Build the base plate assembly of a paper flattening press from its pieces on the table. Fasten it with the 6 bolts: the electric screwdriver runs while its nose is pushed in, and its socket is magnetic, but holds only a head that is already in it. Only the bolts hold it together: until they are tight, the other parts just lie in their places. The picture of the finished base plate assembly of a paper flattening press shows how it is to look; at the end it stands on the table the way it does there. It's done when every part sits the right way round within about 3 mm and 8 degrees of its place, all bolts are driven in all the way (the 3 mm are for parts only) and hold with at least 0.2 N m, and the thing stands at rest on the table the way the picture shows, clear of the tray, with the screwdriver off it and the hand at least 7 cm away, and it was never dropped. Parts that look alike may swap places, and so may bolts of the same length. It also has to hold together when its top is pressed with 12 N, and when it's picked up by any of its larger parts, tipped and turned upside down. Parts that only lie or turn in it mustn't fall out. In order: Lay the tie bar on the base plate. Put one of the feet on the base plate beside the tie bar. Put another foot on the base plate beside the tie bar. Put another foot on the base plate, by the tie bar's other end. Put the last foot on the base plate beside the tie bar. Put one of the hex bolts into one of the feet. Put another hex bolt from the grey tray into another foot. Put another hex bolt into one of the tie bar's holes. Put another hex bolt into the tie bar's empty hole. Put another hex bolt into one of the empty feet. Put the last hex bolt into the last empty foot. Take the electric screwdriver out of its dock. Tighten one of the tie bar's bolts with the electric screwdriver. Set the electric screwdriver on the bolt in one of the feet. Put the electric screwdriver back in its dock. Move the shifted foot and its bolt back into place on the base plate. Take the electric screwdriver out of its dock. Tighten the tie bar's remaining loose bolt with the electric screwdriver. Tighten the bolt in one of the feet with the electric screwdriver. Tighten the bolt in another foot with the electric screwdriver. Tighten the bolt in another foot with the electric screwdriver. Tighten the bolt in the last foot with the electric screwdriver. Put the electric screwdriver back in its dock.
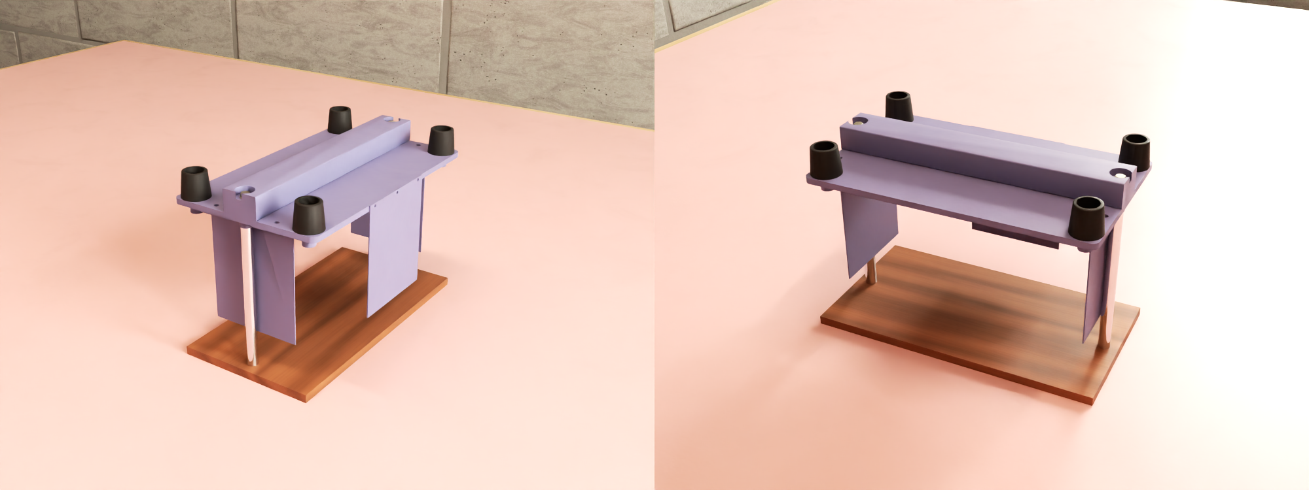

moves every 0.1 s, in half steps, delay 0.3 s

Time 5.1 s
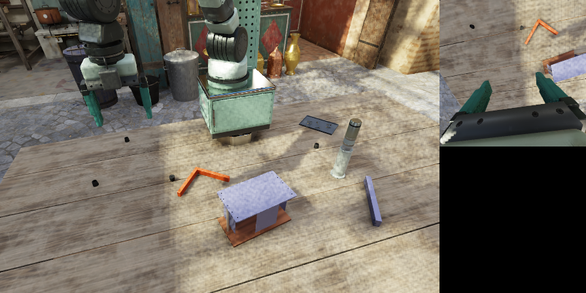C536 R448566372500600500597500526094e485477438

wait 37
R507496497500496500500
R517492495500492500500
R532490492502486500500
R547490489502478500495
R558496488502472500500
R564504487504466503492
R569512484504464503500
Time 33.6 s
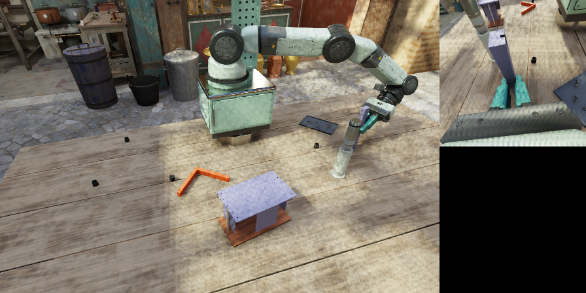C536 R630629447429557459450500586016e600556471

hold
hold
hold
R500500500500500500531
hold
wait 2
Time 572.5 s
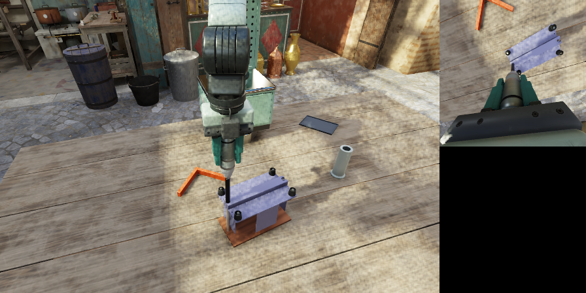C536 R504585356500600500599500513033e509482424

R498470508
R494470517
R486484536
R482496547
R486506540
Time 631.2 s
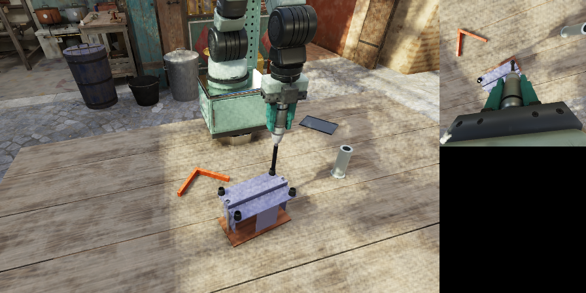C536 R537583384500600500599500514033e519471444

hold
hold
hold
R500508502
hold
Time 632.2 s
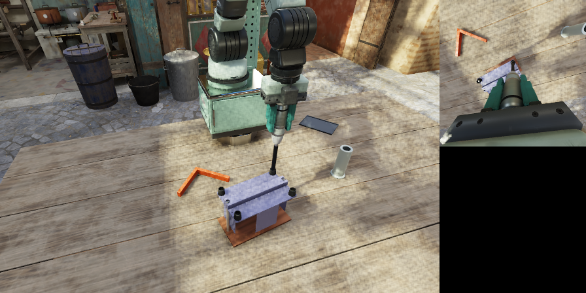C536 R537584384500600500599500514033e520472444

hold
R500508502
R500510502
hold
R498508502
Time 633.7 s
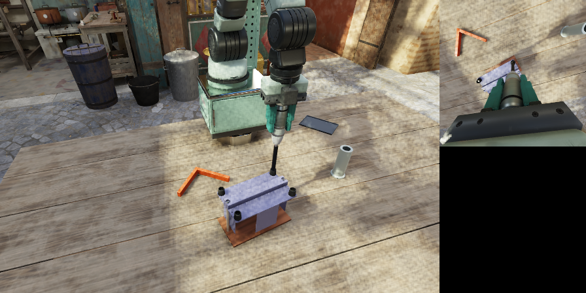C536 R537584384501600500599500514033e520472444

R498508502
R498508502
hold
hold
hold
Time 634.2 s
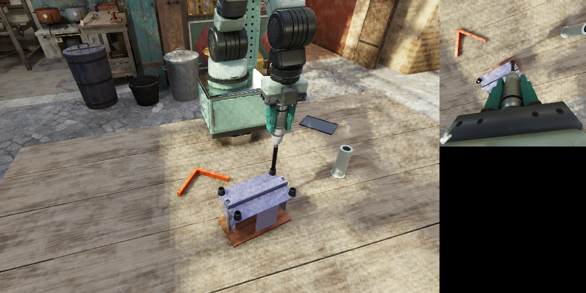C536 R537584384501600500599499513033e520472444

hold
hold
hold
R500508502
hold
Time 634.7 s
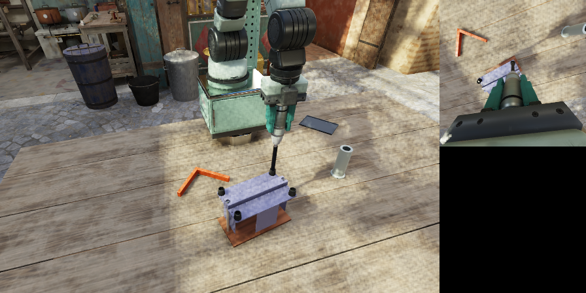C536 R537584384500600500599500514033e520472444

R500508502
hold
hold
R500508502
hold
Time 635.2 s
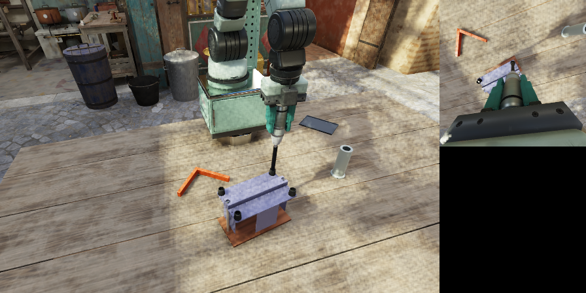C536 R537584384500600500599500514033e520472443

R500508502
hold
R500508502
hold
R500508502
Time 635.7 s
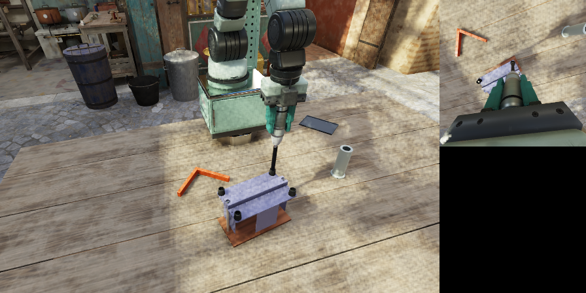C536 R537584384500600500599500514033e520472443

hold
R500508502
hold
hold
hold
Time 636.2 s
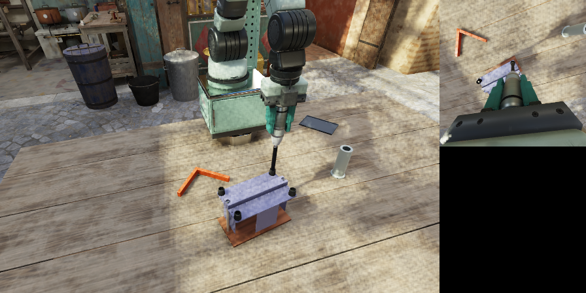C536 R537585384500600500599500514033e520472443

hold
hold
R500508502
hold
R500508502
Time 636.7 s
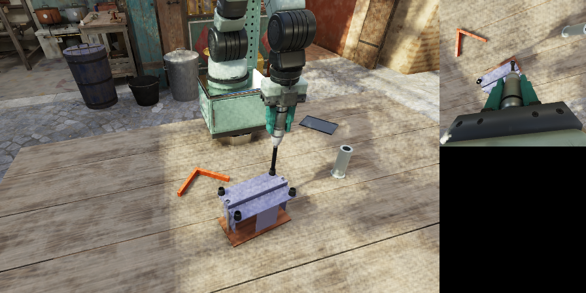C536 R537585384500600500599500514033e520472443

hold
R500510502
hold
hold
hold
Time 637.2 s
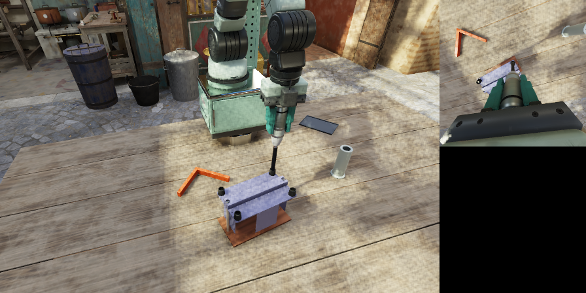C536 R537585384500600500599500514033e520472443

hold
hold
hold
hold
R500508502
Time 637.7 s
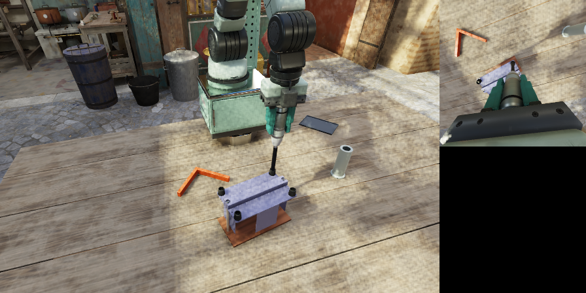C536 R537585384500600500599500514033e520472443

R500510502
hold
R500508502
hold
hold
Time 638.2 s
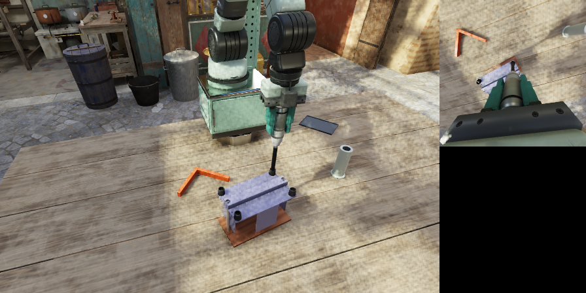C536 R537585384500600500599500514033e520472443

hold
hold
R500510502
hold
R500508502
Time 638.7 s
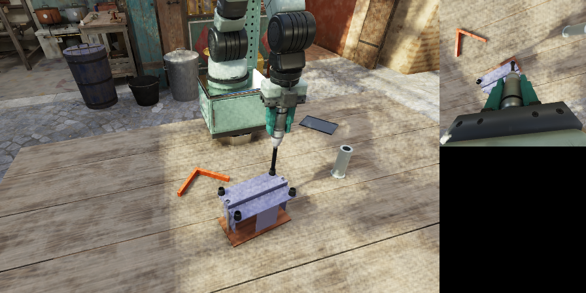C536 R537585384500600500599500514033e520472443

hold
hold
hold
hold
R500510502
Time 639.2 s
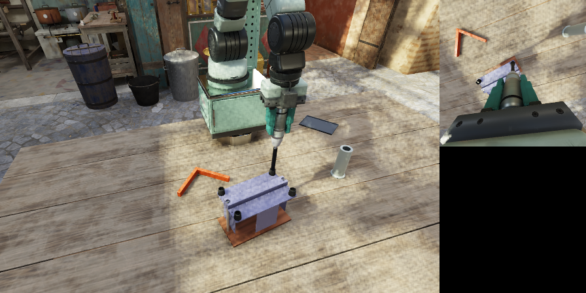C536 R537586384500600500599500514033e520472443

hold
R500508502
hold
hold
hold
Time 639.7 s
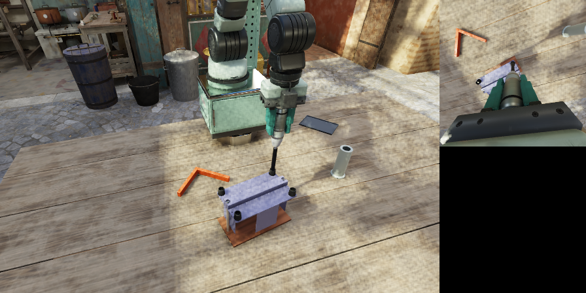C536 R537586384500600500599500514033e520472442

hold
hold
hold
hold
R500510502
hold
R500508502
hold
hold
hold
hold
R500510502
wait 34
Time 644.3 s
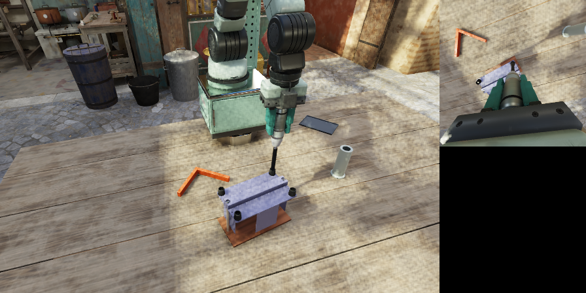C536 R537586384500600500599500514033e520472442

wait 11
R500506502
R498502500
R500492502
R501482504
R509468504500496502500
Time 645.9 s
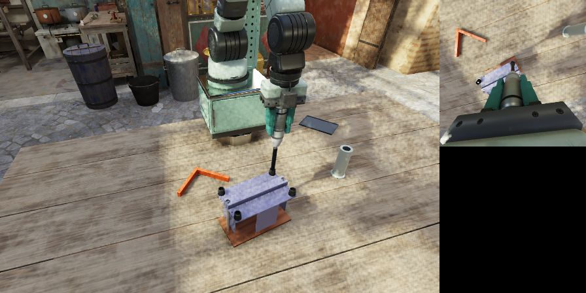C536 R537586384500600500599500514033e520472442

R522454503502492500500
R542450505502486498500
R560448506500480500500
R580458511500474500500
R591474515500470500500
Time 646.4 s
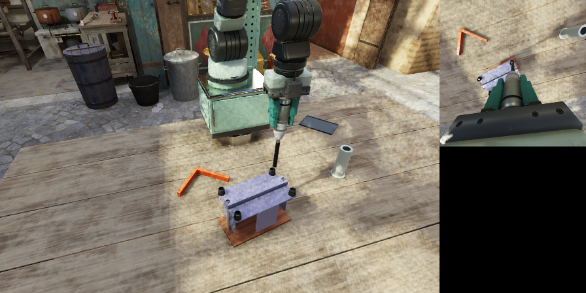C536 R539579385499600500599501516033e520470446

R595486524500466500500
R596494530500466500500
R594502538500466498500
R587508545500466498500
R584512546500466500500
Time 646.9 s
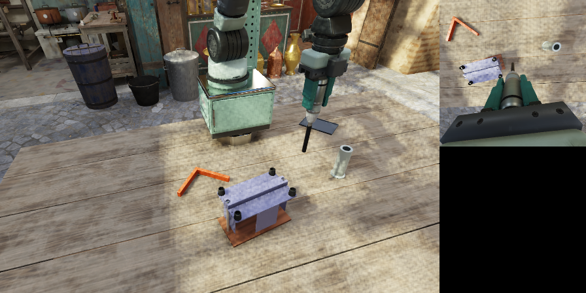C536 R561570389499600500591501541033e524470449

R586514547500468500500
R584524546500470500500
R579534543500472498500
R568548539500476498500
R552556533500482500500
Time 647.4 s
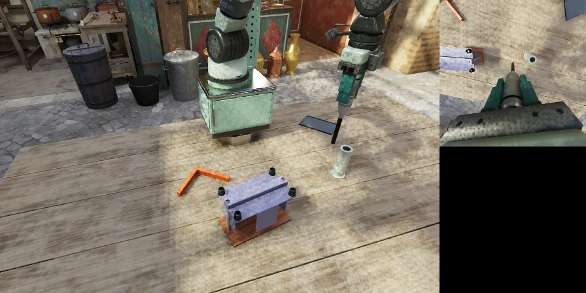C536 R588573402499600500572501570033e535474447

R532562523500490500500
R514566511
R504568503
R502566502
R500558502
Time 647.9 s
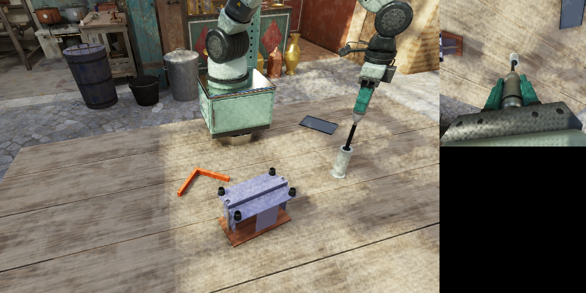C536 R602587410499600500559500581033e545480443

R500548502
R500536500
R500520498
R500510498
hold
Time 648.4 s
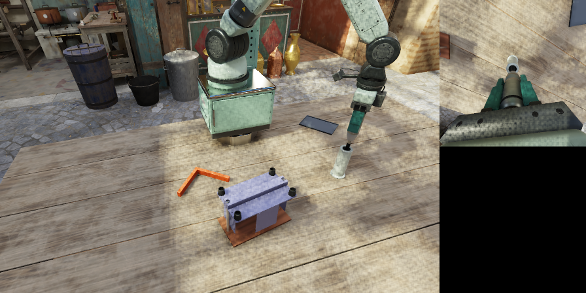C536 R603604411500600500559500581033e552487438

hold
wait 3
R500500500
R500502500
R500506502
R500508502
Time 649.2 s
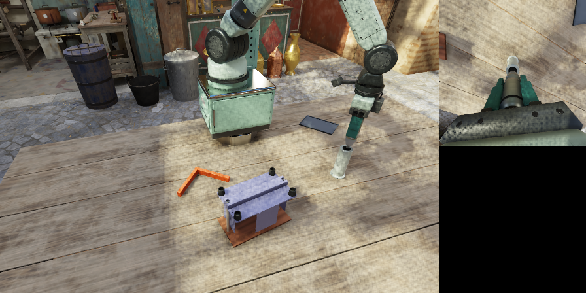C536 R603607411500600500559500581033e554488436

R498510500
R498508500
R500508500
R500510502
R500510502
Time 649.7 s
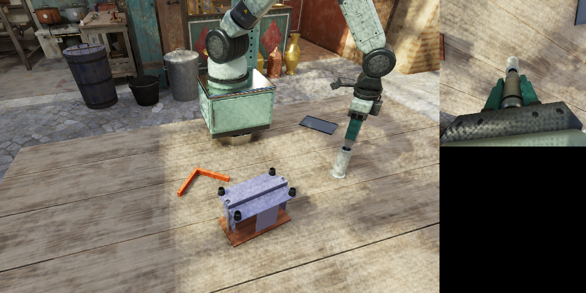C536 R602610411500600500559500581033e555489436

R500508500
R500506500
R500506500
R500506500
R500504500
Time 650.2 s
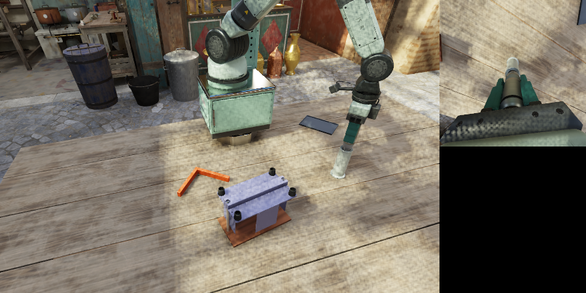C536 R602613411500600500559500581033e556491435

R500504500
R500506500
R500498500
hold
hold
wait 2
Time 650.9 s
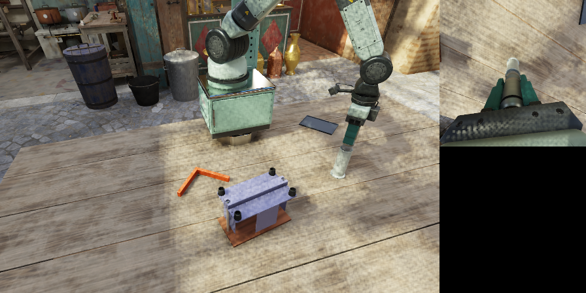C536 R602614411500600500559500581033e557492435

hold
R500498500500500500504
hold
R500500500500498500520
hold
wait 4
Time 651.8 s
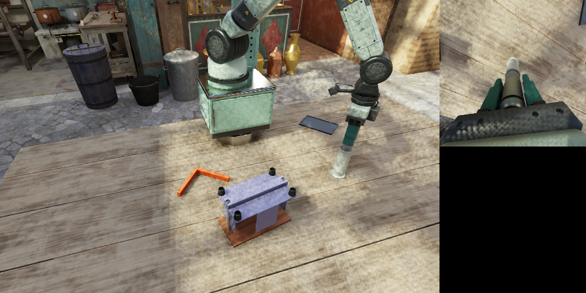C536 R602614411500600500558500581049e557492435

R500498500500500500503
R500494500
R500484500
R500468500
R502452500500500500505
R500436500
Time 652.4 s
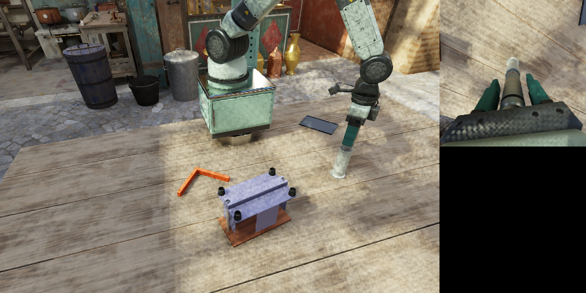C536 R602613411500600500558500581056e556491435

R500426500
R502422500
R504430503500500500504
R504436503
R502448500
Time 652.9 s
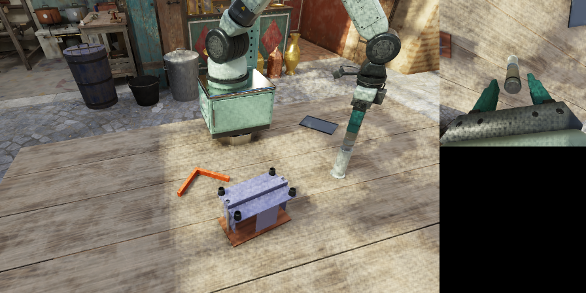C536 R602599411500600500558500581061e550484439

R500464500
R500480500
hold
R500500500500500500504
hold
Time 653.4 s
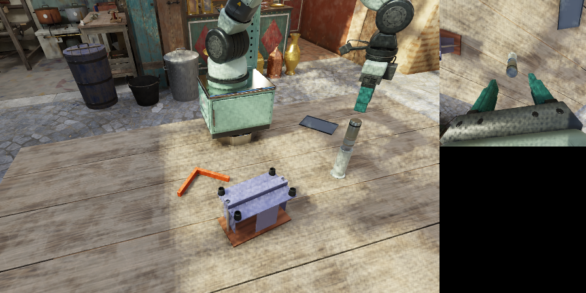C536 R603583411500600500558500581065e544478445

hold
R500500500500500502497
hold
hold
hold
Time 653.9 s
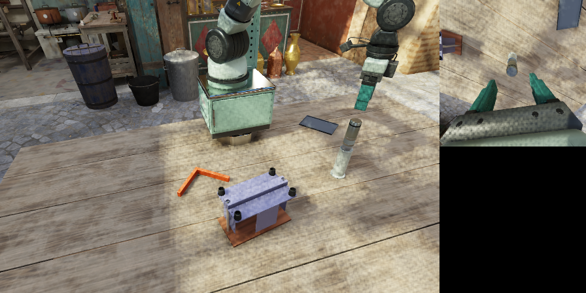C536 R603582411500600500558500581069e544478445

hold
hold
hold
hold
hold
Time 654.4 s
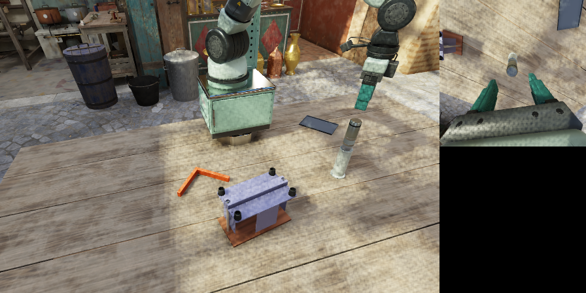C536 R603582411499600499558501581066e544478445

hold
hold
hold
hold
hold
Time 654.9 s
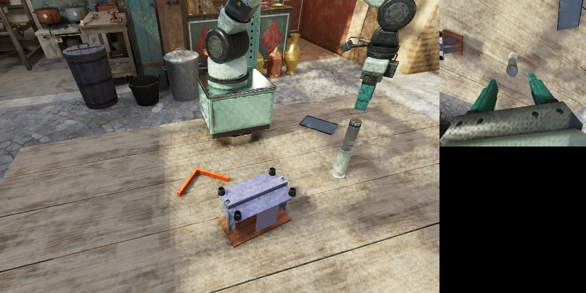C536 R603582411499600499558501581066e544478445

done
